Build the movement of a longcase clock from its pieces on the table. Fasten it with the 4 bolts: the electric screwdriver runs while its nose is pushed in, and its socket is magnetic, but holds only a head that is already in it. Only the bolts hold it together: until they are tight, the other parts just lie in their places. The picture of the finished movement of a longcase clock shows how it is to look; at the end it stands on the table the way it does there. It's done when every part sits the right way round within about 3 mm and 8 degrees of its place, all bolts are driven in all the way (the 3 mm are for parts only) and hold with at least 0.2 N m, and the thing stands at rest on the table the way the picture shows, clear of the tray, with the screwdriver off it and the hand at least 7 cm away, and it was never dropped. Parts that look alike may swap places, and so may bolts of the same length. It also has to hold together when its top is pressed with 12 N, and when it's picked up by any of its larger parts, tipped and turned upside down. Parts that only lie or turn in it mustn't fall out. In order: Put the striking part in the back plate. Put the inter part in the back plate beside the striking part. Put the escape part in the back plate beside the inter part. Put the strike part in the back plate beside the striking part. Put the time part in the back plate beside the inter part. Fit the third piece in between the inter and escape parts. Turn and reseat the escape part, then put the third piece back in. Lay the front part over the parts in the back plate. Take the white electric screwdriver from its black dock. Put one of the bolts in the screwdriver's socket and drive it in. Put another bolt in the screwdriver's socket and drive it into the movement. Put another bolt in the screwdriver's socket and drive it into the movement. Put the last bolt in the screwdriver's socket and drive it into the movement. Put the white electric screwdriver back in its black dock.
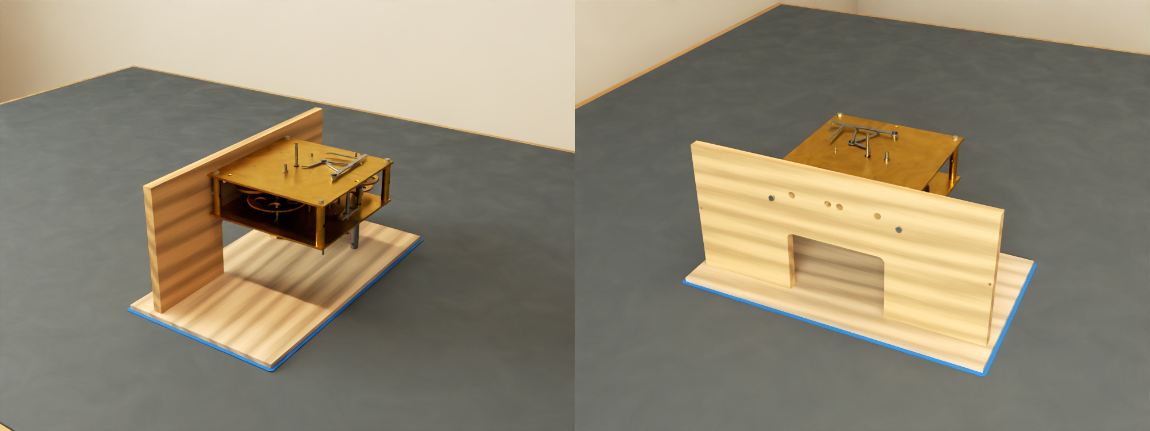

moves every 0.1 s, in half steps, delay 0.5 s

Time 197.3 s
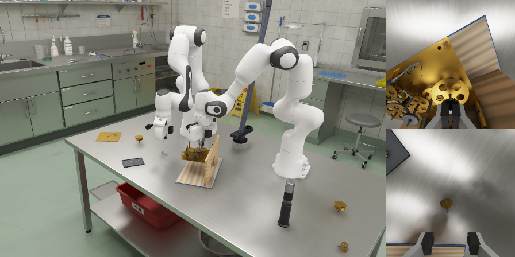C523 R464691659501600500522499597044e494551722 L516681628499600493568506574003e604555609

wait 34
L500500496507500501500
L498500492513500499500
hold
L501500497
hold
L499500498500500500500
L499500498
hold
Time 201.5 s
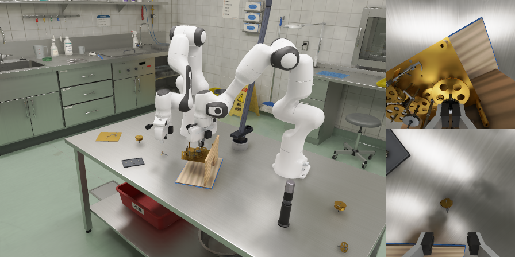C523 R464691659501600500522499597044e494551722 L516681627500600499568501573003e604555608

L500500500
hold
hold
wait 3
Le500502491
hold
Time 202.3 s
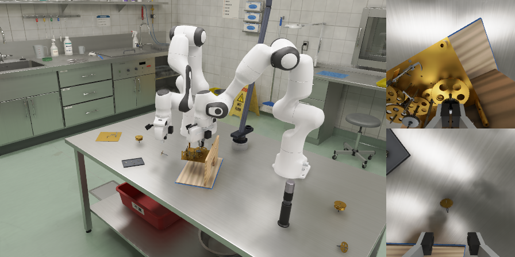C523 R464691659501600500522499597044e494551722 L516681627500600499568501573003e604555608

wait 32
L501500502494500501500
L502500503490498503500
L502500503490488503500
L501500502495476503500
L500500500499464503500
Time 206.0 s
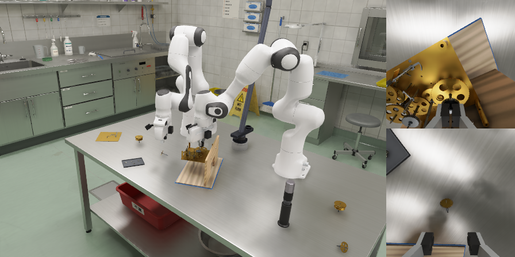C523 R464691659501600500522499597044e494551722 L516681627500600499568501573003e604555607

L500500500500454504500
L500500500501442506500
L499500498501434506500
L499500498503430505500
L499500498503430505500
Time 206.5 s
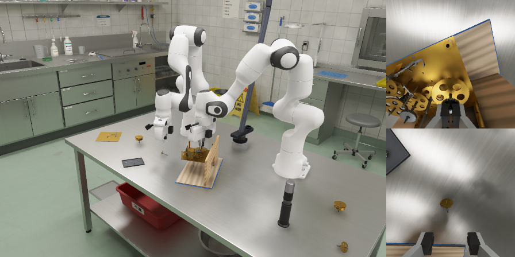C523 R464691659501600500522499597044e494551722 L516681627498600493558507581003e604555609

L500500500501436506500
L500500500501444506500
L500500500500454504500
L500500500501462502500
L500500500501472502500
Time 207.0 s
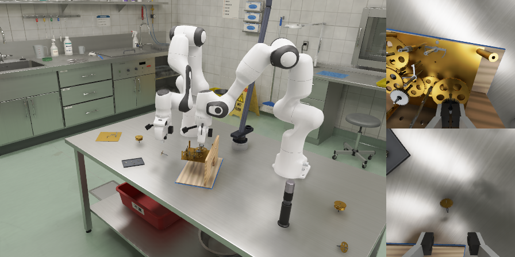C523 R464691659501600500522499597044e494551722 L516681627497600493503507600003e605554611

L500500500501480502500
L500500500501490502500
L500500500500496500500
hold
hold
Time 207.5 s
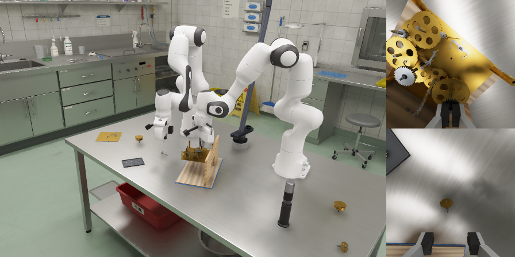C523 R464691659501600500522499597044e494551722 L516681627497600492458506591003e605554612

hold
hold
hold
hold
hold
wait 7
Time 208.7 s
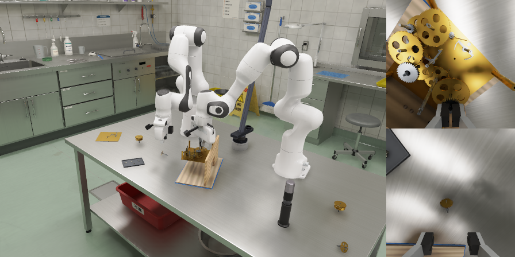C523 R464691659501600500522499597044e494551722 L516681627497600492452505588003e605554612

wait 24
L500500500500498500500
L499500498507496496500
L498498497514496492500
L498498497512498493500
hold
L502500499
L501500497
hold
L499500498
L499500498
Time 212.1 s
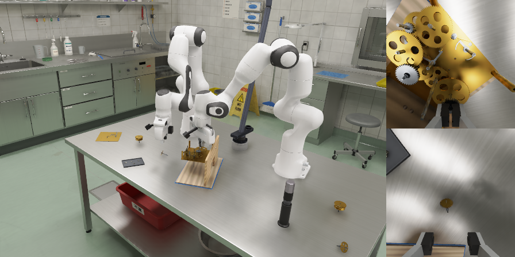C523 R464691659501600500522499597044e494551722 L516681626501600499450501587003e604554611

hold
hold
hold
hold
hold
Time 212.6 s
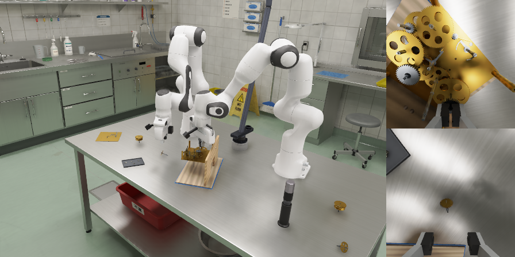C523 R464691659501600500522499597044e494551722 L516681626501600499450501587003e604554611

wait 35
L500502500
hold
hold
hold
hold
hold
hold
hold
hold
hold
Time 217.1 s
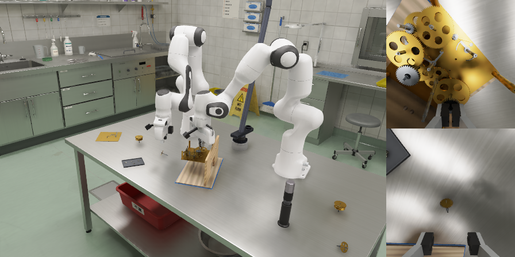C523 R464691659501600500522499597044e494551722 L516681626501600499450501587003e604554611

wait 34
L500500500500500500514
L500500500500500500506
hold
hold
hold
hold
hold
hold
L500502500
hold
hold
hold
hold
hold
hold
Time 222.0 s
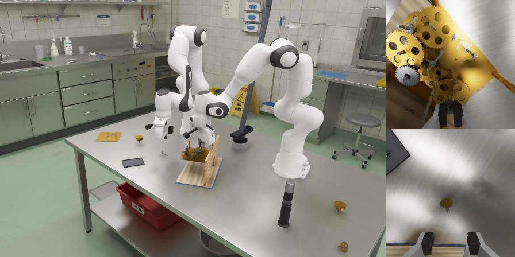C523 R464691659501600500522499597044e494551722 L516681626501600499450501587009e604554611

L500494500
L500486500
L500472500
L502464499
L500460500
L500464500500500500540
L500476500500500500540
L500490500500498500540
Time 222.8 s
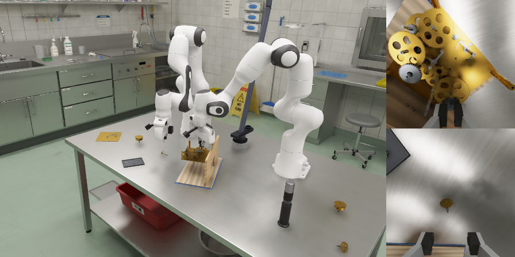C523 R464691659501600500522499597044e494551722 L516679626501600499450501587008e605554612

L500498500500498500540
L500500500500500500500
hold
hold
hold
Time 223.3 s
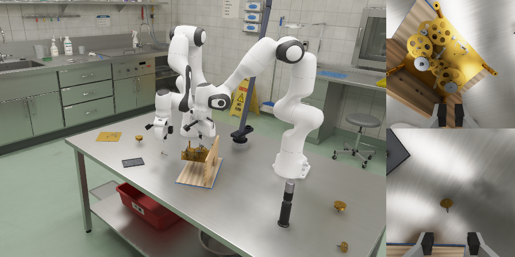C523 R464691659501600500522499597044e494551722 L516671626500600499450501587018e612551618

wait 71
R499504498
R494518497500498500500
R487532493500496500503
R486540492500494500500
R489538493
R493524495500498500497
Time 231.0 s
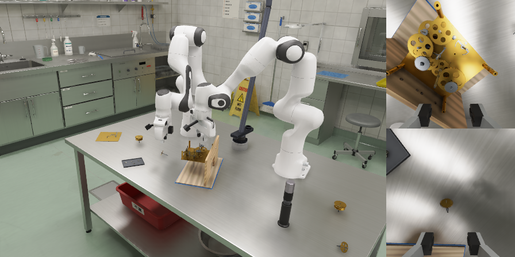C523 R464691659501600500522499597044e494551722 L516671626500600499450501586051e612551618

hold
hold
hold
hold
hold
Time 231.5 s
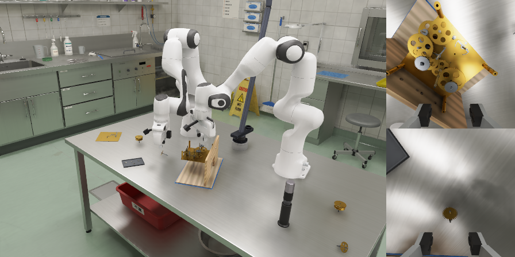C523 R461699657501600501519499598047e484554715 L516671626500600499450501586051e612551618

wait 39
R500502500500498500500
R500510500500494500500
R502520499500490500500
R500526500500490500500
R500528500500492500500
R500528500500494500500e476518477
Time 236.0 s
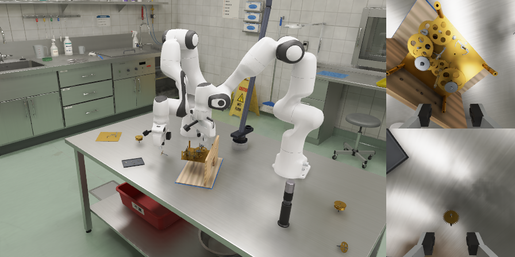C523 R461700657501600501519499598042e483555714 L516671626500600499450501586051e612551618

R501528502
R500526500
R500522500
R501514502
hold
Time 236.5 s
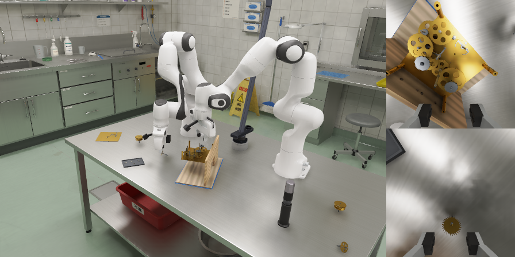C523 R461705657501600501511499599042e479558710 L516671626500600499450501586051e612551618

hold
hold
hold
R500500500500500500493
hold
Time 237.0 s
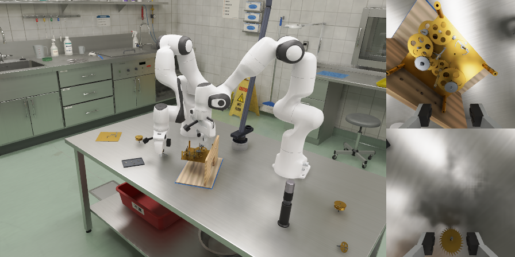C523 R461711657501600501510499599042e475562704 L516671626500600499450501586051e612551618

hold
R500500500500500500493
hold
R500500500500500500493
hold
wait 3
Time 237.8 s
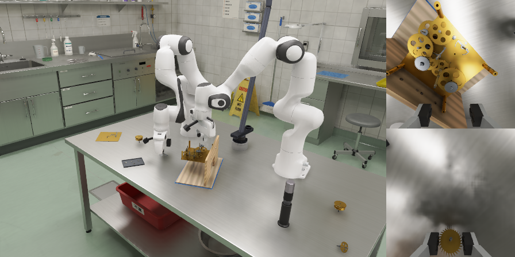C523 R461711657500600501510499599030e475562704 L516671626500600499450501586051e612551618

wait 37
R500494500 L500498500500498500503
R500484500 L498492501501492502500
R499468498 L496486500503482505494
R501450497500500496500 L496480500504470507500
R502438495499500489500 L496474500503464510486
R503440494498500480500 L495468503504460511500
R508448493497500474500 L495466503506460510500
R512446489496500465500 L495462503506456510495
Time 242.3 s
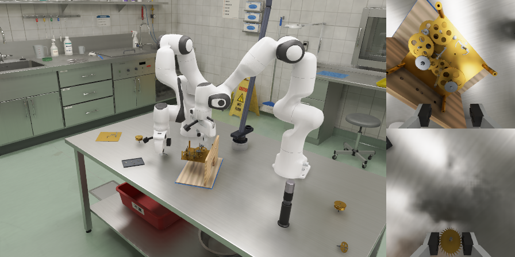C523 R461709657500600501510499599030e476561706 L516670626500600500448500585054e613551619

R518438483495498459500 L493458504510448513500
R524430477494498453500 L490454506512442514494
R526428474492498449500 L487454505513440515500
R526430469492498449500 L487454505515442514495
R525432467492498449500 L488454507517442513500e531504535
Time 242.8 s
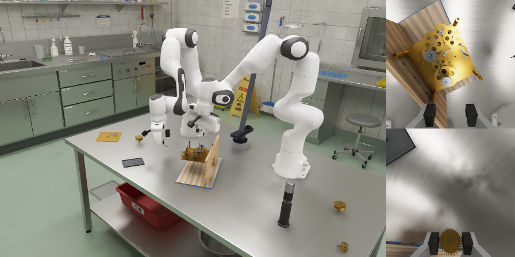C523 R462695656513599499510500599030e484553719 L515663626491600502423492564040e619550625

R526434465492498449500 L485454506520442514496
R527434462491500448500 L482456505521444513500
R529436458493500447500 L484458504523444512500
R529440458492498449500 L482456505526444513500
R528444461493498451500 L482456505527446515496
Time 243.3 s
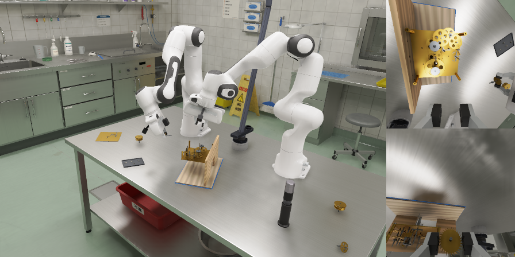C523 R468678650550586493509503600030e492551723 L512651627476597505404476515024e629550633

R528448464493500456500e441520494 L481458504528448514500e515508522
R521458472494500462500 L481458506529448511500
R514468480496500472500 L480456505532448512500
R507482489497500483500 L478460506532450512500
R504492495 L476468507529456511500
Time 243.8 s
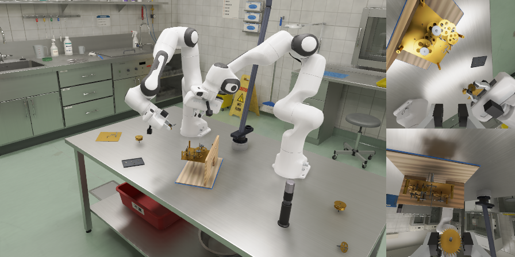C523 R475661640582556489509506599030e482553722 L508639629461592508415468458020e635551640

L470488508524464510500
R500500500 L465510508517474506500
L461530508512484505500
L463540507
L466544505
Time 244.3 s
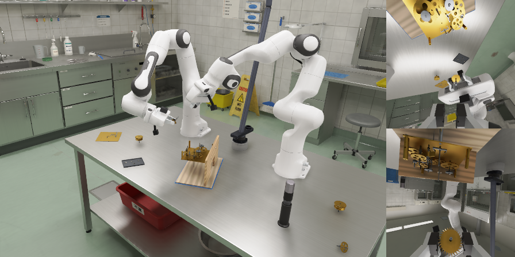C523 R480651633595530487511508599030e472557721 L503628630447584510451479416016e638553645

L470542503500500500500
L477530504
hold
hold
hold
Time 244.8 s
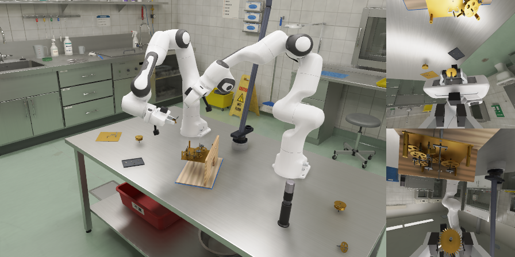C523 R481650633595529487511508599030e472557721 L494632632441580509471490405016e628551640

hold
hold
hold
hold
hold
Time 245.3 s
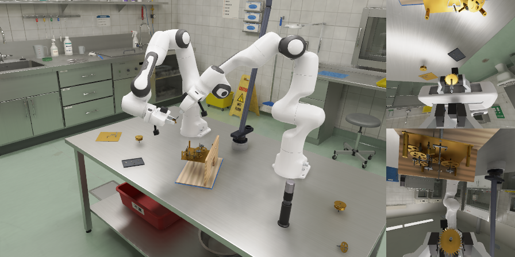C523 R481650633595529487511508599030e472557721 L489637633441580509472490405016e620551632

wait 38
L497506499498500501503
L490516499499500503500
L485518494499500503497
L483514494e471500441
L487514501501500502500
L490514503504500502500
L488516507
L490516503
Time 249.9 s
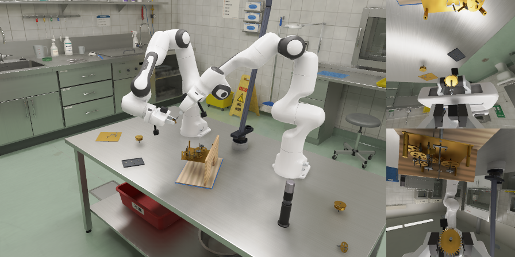C523 R481650633595529487511508599030e472557721 L488639633440580509471489405019e618551630

hold
L499504503
hold
hold
L498500501500502500487
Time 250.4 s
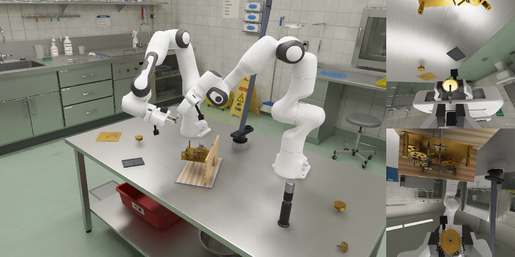C523 R481650633595529487511508599030e472557721 L485642633439579509472489405013e612551616

hold
hold
hold
hold
hold
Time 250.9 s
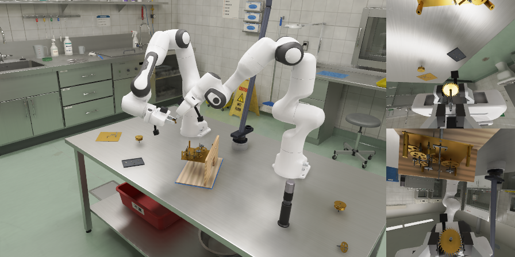C523 R481650633595529487511508599030e472557721 L485644633439578510472490405013e610552614

hold
hold
hold
hold
hold
R500500500500500500515
R500500500500500500512
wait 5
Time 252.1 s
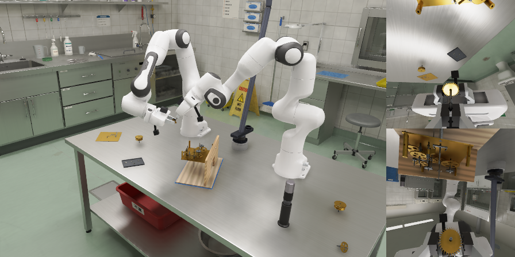C523 R481650633595529487511508599030e472557721 L484644633439578510471489405003e610552614

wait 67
R496500500
R480494502
R464488505
R447484507
R435480511500500500504
R424480516501500502500
R421488526504502507506 L502500499499498498500
R434510549512504521500 L507504496501496493500
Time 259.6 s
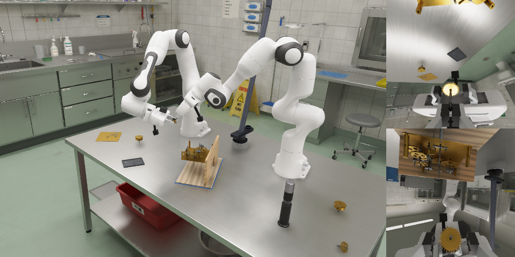C523 R479650633595529488510508599042e471557721 L484644633439579510471489405003e610552614

R448528571520506535506 L513508490502492487500
R457540582525508544500 L524514482504488479500
R460548587525510548505 L533520477505484472500
R462556588524512551500 L538526478504482466500
R462560588522514552505 L540528477503478461500
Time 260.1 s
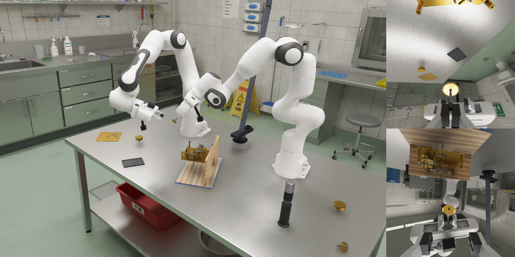C523 R462646637594531487511507599048e467558723 L485644633439579510471489405003e610552614

R461564586522516552500 L539530476501476458500
R462566583521516553500 L536534475501476458500
R465572580519518554500 L533538477501478461500e476510429
R467576576519520554500 L529542479500478463500
R471586567517520555500 L524546482499482470500
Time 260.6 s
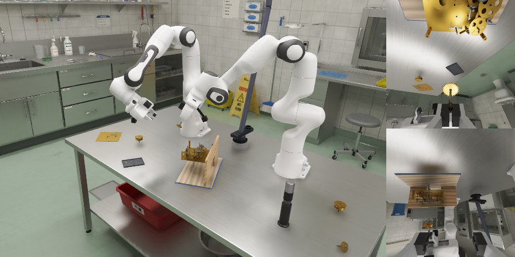C523 R449657658575566489520493598059e484551727 L491649628455589507481498402003e614551620

R474588556513518552505 L519548489501488477500
R481576540510514542500 L511542496500494488500
R486562528507512533500 L503532501
R491556517505508525497 L499524503500500500500
R498552505502504515500
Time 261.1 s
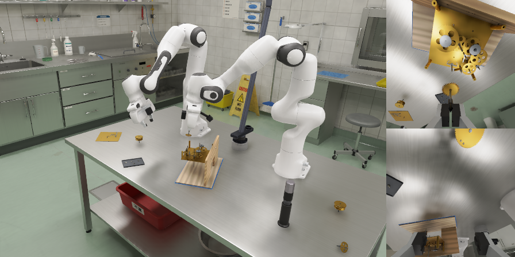C523 R440675679537593494540490591064e499549729 L501658622488599501503502400003e610552609

R502542499
R503524498
R502510499 L500500500
hold
hold
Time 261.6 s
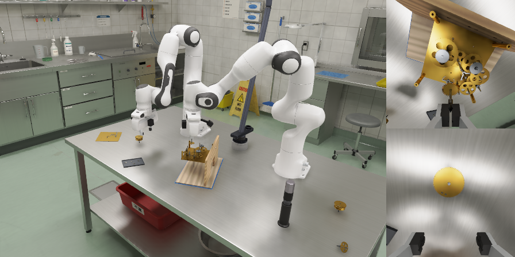C523 R434693689504600500554498584069e486551728 L503668621499600501509501400003e603556601

hold
hold
hold
hold
hold
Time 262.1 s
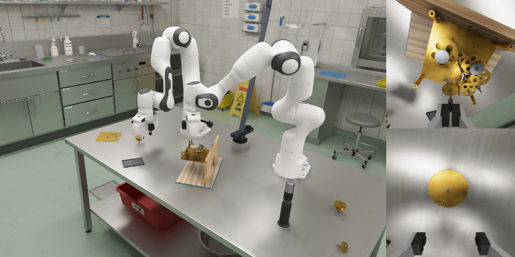C523 R434699689501600500555499584066e476553730 L503668621499600501509501400003e603557600

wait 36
L500504500
L502514499500500504500
L503524498501502506500
L503526498501502506500
L502526499502500503500
L503522501502500503500
L503522501500500504500
L501520502501500506500
L502520499
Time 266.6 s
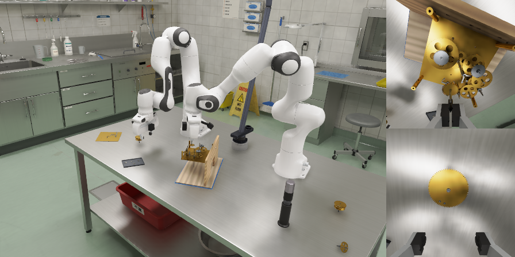C523 R434699689501600500554499584066e476553730 L504671621497600501509502400003e603557599

L502518499502500503500
L501514502
L501508502499500503500
hold
hold
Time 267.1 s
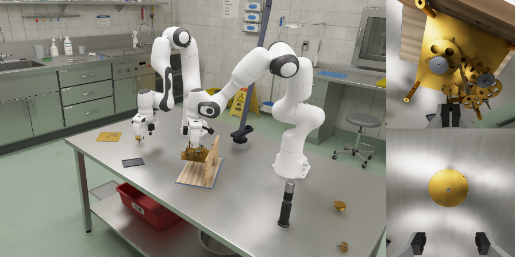C523 R434699689501600500554499584066e476553730 L504677621493600502509503400003e600559597

hold
hold
hold
hold
hold
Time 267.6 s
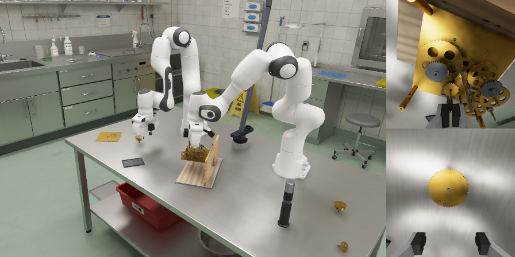C523 R434699689501600500554499584066e476553730 L504680621491600503508504400003e599560596

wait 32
L499500498502500499500
L500502496
hold
hold
hold
hold
hold
hold
hold
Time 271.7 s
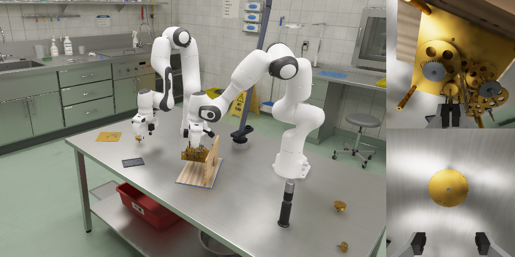C523 R434699689501600500554499584066e476553730 L504680621491600504509504400003e599560596

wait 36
L500500500499500498500
L500502500
hold
L500504500
hold
L500502500
L500502500
hold
L500502500
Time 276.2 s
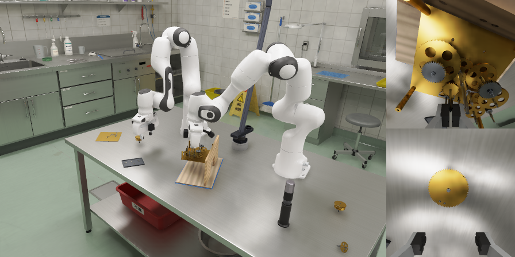C523 R434699689501600500554499584066e476553730 L504681620492600503509504400003e598560596

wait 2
L501502502499500498500
hold
L500502500501500497500
L500502500502500499500
L500500500503500501500
L500500500502500503500
L500502500500500504500
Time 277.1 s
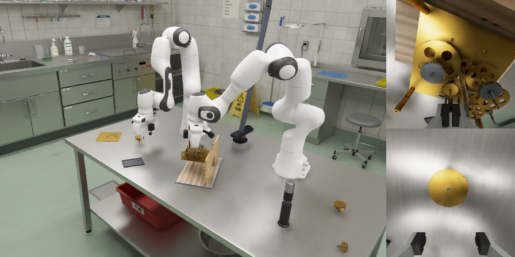C523 R434699689501600500554499584066e476553730 L504681620492600503509504400003e598561595

L500502500498500504500
L500500500496500500500
L500500500496500498500
L500502500498500497500
L500502500501500497500
